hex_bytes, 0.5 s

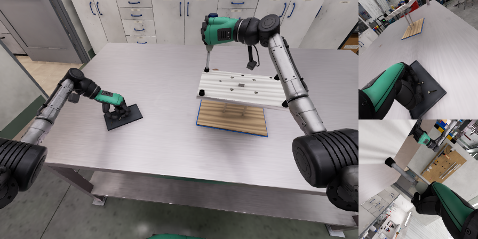R 95 206 607, -22 9 97, -96 16 -23, 0, tips 35 64 103, 20 39 66, 6 37 66, -9 34 61, -22 32 59. L -263 492 442, 7 98 -17, -97 2 -24, 3, tips 18 -33 106, 18 -60 108, 6 -43 74, -10 -41 66, -21 -39 60. Base. Head 7 39. Camera 491, -1 75 66, 100 2 0

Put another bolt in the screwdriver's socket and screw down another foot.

800800800800800800FFF8008008008008008008008008008008008008008008007FC8077F5800800800FFF80E7C47E280D8377EA8018077BA8018037BE8087F27C0800800800800800
